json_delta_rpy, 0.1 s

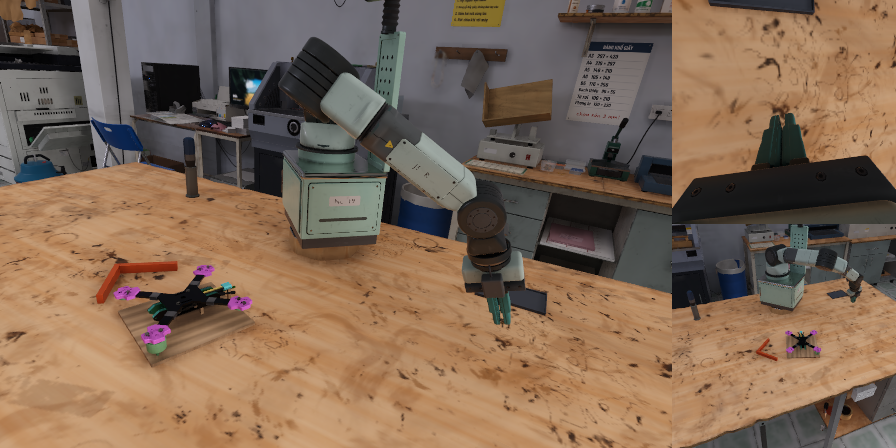R -205 470 823, -39 4 -92, -72 60 34, 6. Camera 286 953 1220, -29 -88 -37, -96 29 7

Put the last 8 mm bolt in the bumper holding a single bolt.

{"arm": {"position": {"x": 17.5, "y": 4.4, "z": 1.2}, "rotation": {"roll": -0.1, "pitch": 1.1, "yaw": -4.0}, "grip": 0.00}}
